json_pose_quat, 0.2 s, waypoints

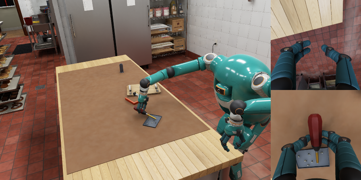R 662 -255 811, 15 -12 -98, -76 -65 -4, 24, tips 0 -21 145, 12 21 146, -12 21 146. L 411 399 893, 0 0 -100, -96 27 0, 29, tips 0 24 145, 12 -22 146, -12 -23 146. Base. Camera 1092 1040 1669, -26 -85 -45, -94 33 -7
{"right": {"position": [0.662, -0.255, 0.811], "rotation": [0.024, 0.903, -0.419, 0.095], "gripper": 0.024, "thumb": [0.000, -0.021, 0.145], "index": [0.012, 0.021, 0.146], "middle": [-0.012, 0.021, 0.146]}, "left": {"position": [0.411, 0.399, 0.893], "rotation": [0.001, -0.603, 0.797, -0.001], "gripper": 0.029, "thumb": [0.000, 0.024, 0.145], "index": [0.012, -0.022, 0.146], "middle": [-0.012, -0.023, 0.146]}, "base": [0.000, 0.000, 0.000]}

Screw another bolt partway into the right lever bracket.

{"right": {"position": [0.656, -0.249, 0.812], "rotation": [0.025, 0.903, -0.419, 0.094], "gripper": 0.009, "thumb": [0.000, 0.001, 0.136], "index": [0.012, 0.003, 0.140], "middle": [-0.012, 0.004, 0.140]}, "left": {"position": [0.410, 0.398, 0.893], "rotation": [0.000, -0.604, 0.797, -0.002], "index": [0.012, -0.023, 0.146]}}
